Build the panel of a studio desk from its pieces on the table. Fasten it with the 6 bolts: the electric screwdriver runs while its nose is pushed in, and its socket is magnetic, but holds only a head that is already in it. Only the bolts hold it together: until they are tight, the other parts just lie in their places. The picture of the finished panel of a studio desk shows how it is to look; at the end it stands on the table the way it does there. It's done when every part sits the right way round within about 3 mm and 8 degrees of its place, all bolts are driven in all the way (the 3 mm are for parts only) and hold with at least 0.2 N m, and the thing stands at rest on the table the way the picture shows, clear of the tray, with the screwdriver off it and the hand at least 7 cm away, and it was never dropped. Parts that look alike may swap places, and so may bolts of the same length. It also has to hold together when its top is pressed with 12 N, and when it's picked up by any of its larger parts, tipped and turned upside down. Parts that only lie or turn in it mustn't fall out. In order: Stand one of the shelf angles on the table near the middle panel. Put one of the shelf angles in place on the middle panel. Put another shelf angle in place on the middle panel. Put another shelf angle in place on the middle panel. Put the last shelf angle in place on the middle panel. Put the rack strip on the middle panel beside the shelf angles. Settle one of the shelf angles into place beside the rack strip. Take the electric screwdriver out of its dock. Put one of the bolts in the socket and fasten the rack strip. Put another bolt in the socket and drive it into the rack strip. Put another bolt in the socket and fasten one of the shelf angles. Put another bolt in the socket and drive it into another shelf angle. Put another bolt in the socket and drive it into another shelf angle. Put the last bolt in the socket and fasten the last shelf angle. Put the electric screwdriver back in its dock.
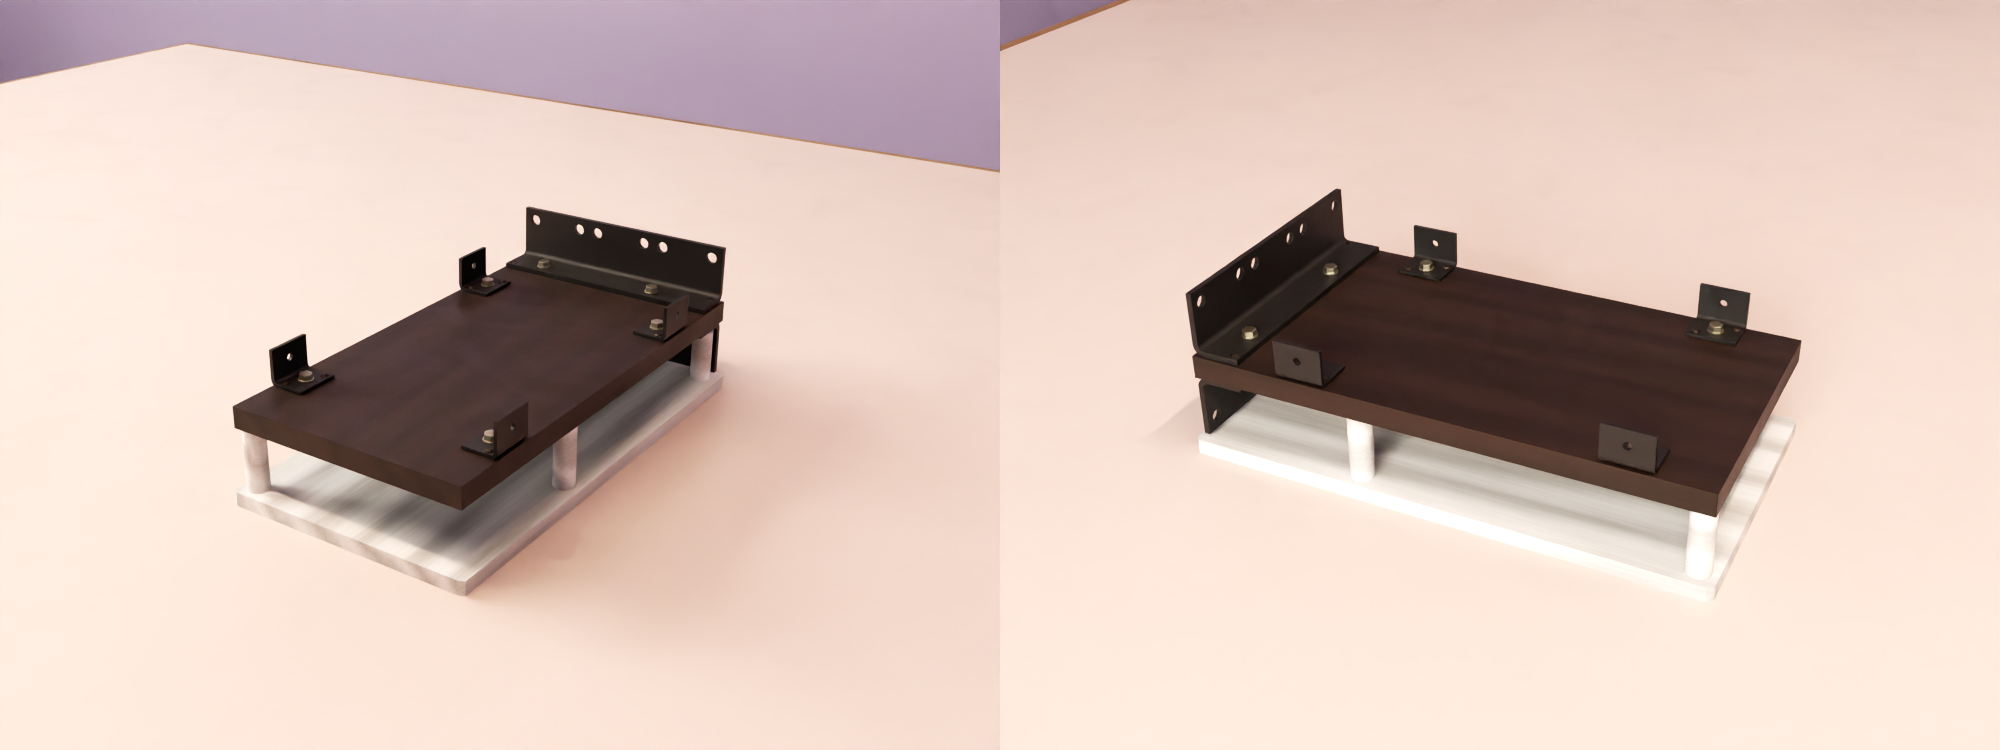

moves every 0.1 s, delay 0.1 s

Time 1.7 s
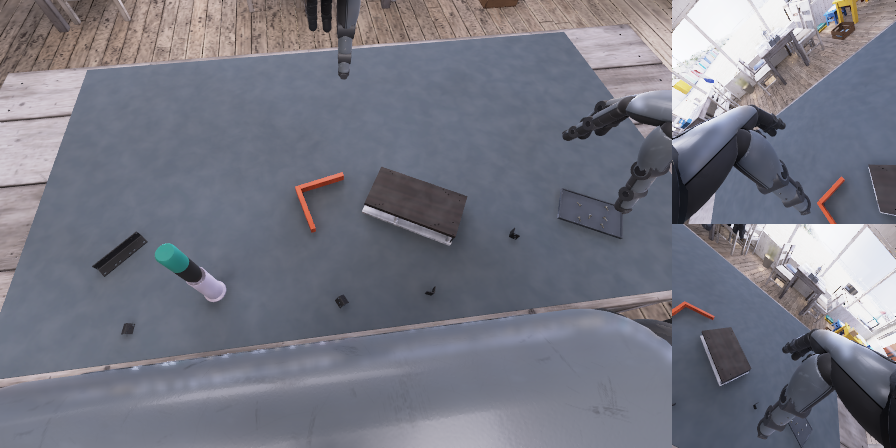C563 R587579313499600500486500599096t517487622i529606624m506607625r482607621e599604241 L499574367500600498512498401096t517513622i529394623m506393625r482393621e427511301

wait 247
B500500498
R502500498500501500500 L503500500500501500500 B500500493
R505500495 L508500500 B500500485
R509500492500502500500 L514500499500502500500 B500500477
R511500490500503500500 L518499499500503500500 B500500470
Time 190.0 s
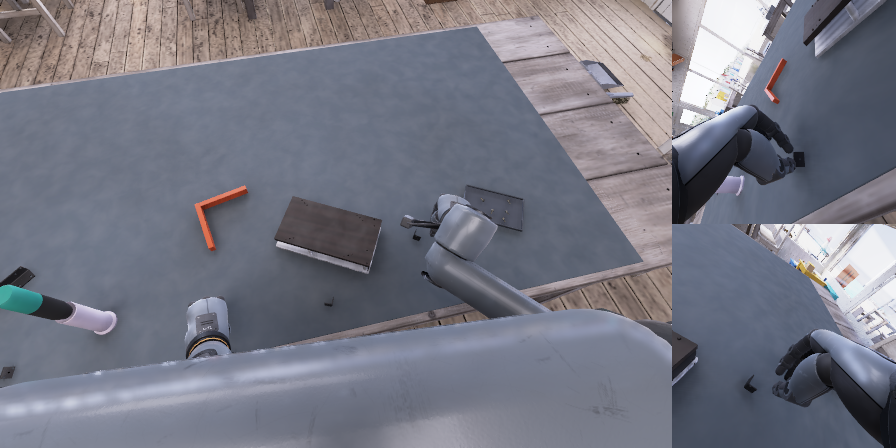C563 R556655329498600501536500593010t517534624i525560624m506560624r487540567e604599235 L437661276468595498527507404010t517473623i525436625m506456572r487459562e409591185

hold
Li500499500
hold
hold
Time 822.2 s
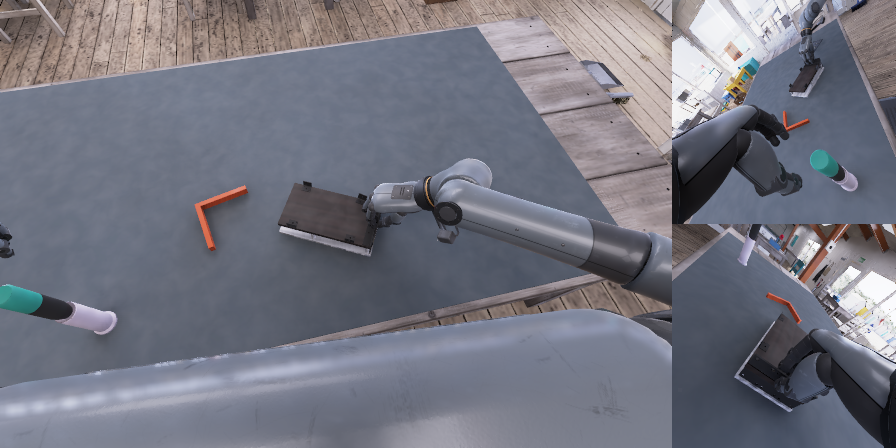C563 R524653330487599503405487527000t517540623i524554625m506555625r486543556e615582266 L372599288499600499426498433055t517489623i527418625m506417624r484417621e387573195

R501502498503500499500m500494497
R501502498502500499500
R501502499501499499500
R501503500500498500500t503514494
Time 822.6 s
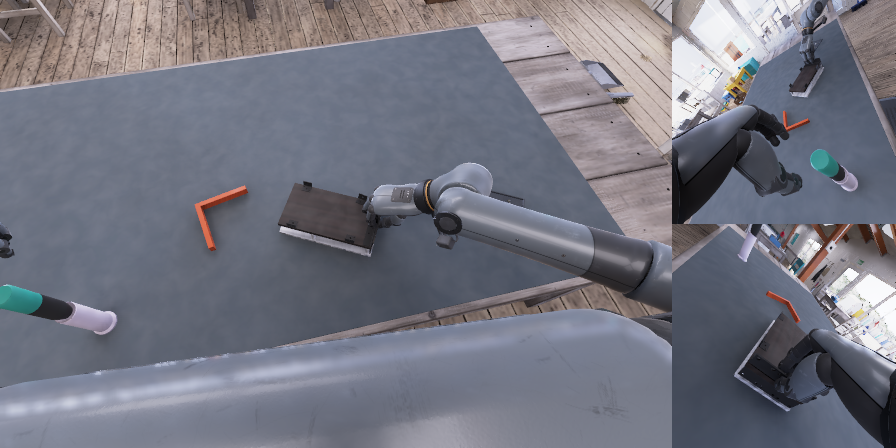C563 R524653329488599506404487526000t517540623i524554625m506555625r486543556e615582265 L372599288499600499426498433055t517489623i527418625m506417624r484417621e387573195

R501503501498498501500
hold
R501502500498501500500
hold
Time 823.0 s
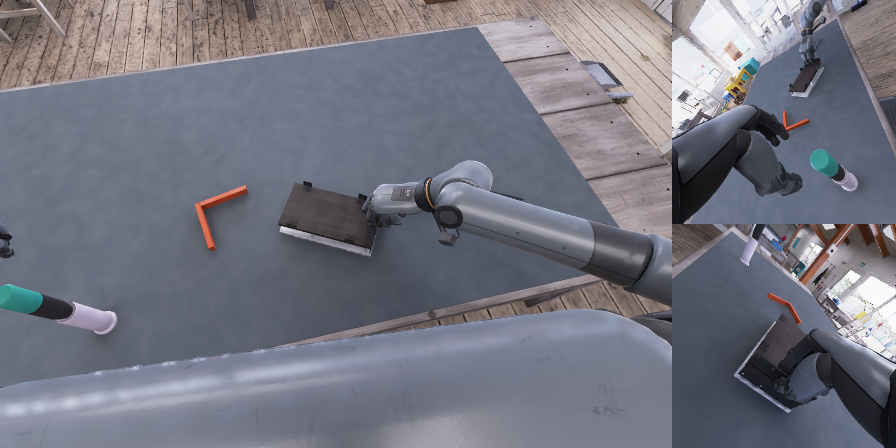C563 R524653329487599504404486525000t517540623i524554625m506554624r486543556e615581266 L372599288499600499426498433055t517489623i527418625m506417624r484417621e387573195

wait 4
Rt503514495
R500501500
Rt502510497i499493498m500496499
Rt500503499i500498499m500499499
Rt500499500i500501500m500501500
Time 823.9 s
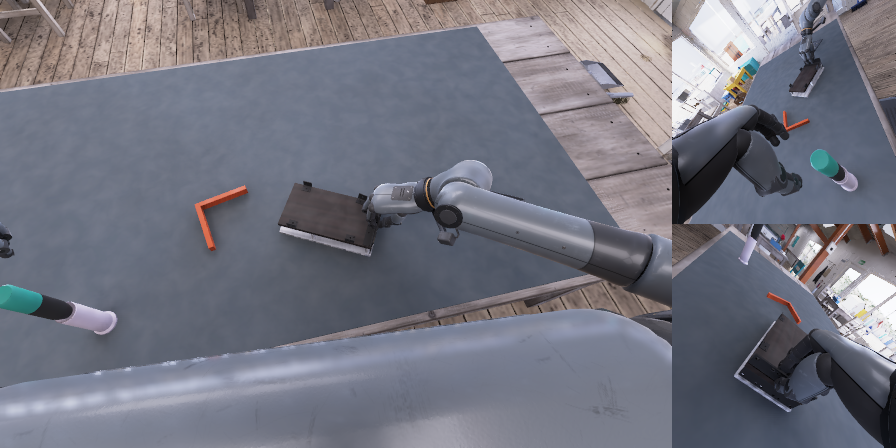C563 R524653329487599504404487526000t517539623i524554625m506555625r486543556e615581266 L372599288499600499426498433055t517489623i527418625m506417624r484417621e387573195

Ri500502500m500502500
Rt500499500i500502500m500502500
Rt500498500i500503500m500503500
Rt500497500i500504500m500503500
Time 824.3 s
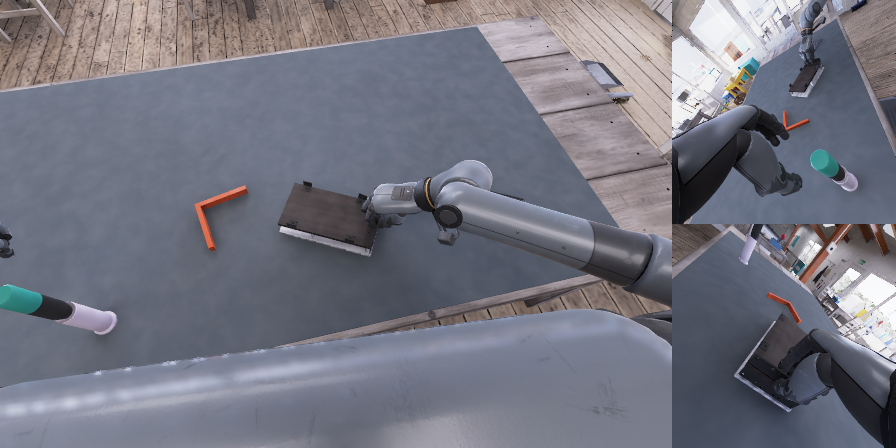C563 R524653329487599504404487526003t517538623i524556625m506557624r486543556e615581266 L372599288499600499426498433055t517489623i527418625m506417624r484417621e387573195

hold
Rt500499500i500503500
hold
R500498500i500502501
R500491500
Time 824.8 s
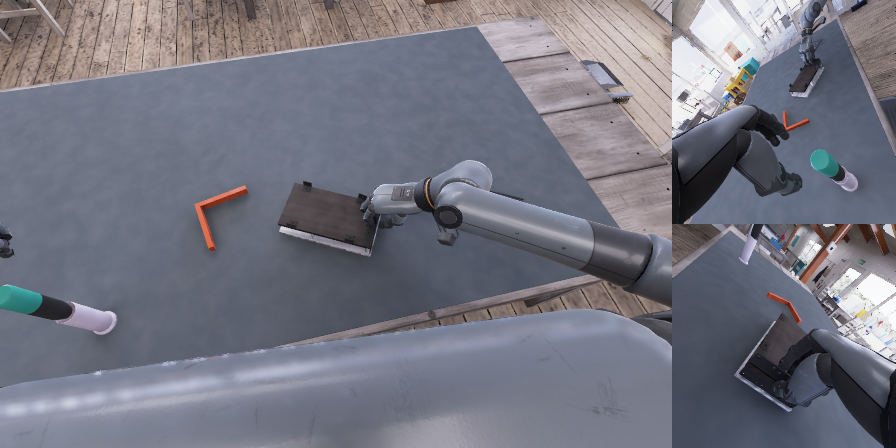C563 R524653329487599503404487526007t517536623i525559624m506559625r486543556e615581266 L372599288499600499426498433055t517489623i527418625m506417624r484417621e387573195

R500485500i500501500r500499503
R501482503t500499500r500498506
R501481507t500498500i500500499r500497507
R502485515r500499506
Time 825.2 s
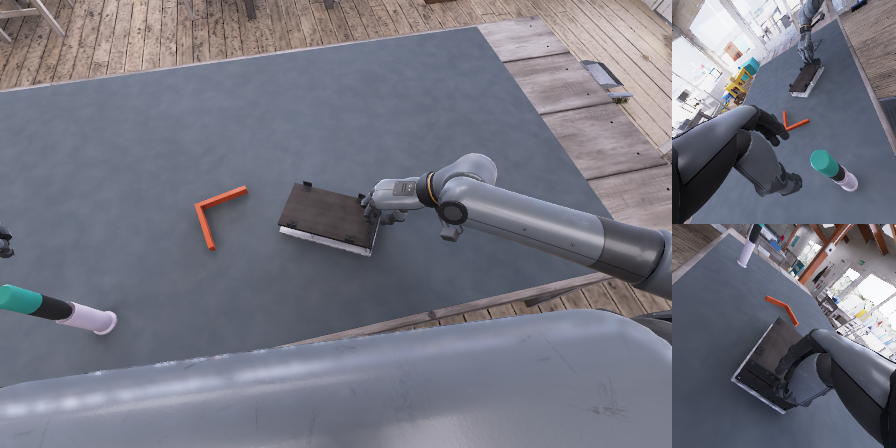C563 R525647330487599504404487526008t517535623i525561625m506559625r487541560e617577267 L372599288499600499426498433055t517489623i527418625m506417624r484417621e387573195

R503489521r500500505
R503492521
R502494517
R501497509
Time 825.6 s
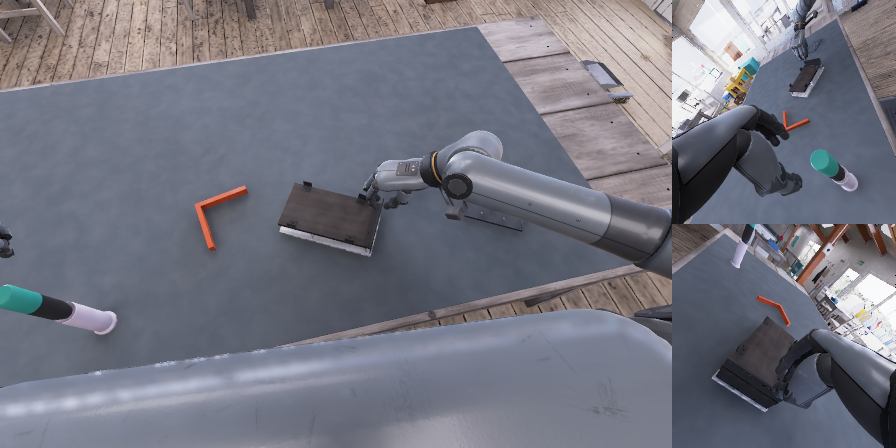C563 R526642338487599504404487526010t517534623i525560624m506559625r487540566e615576272 L372599288499600499426498433055t517489623i527418625m506417624r484417621e387573195

hold
hold
R500500500
hold
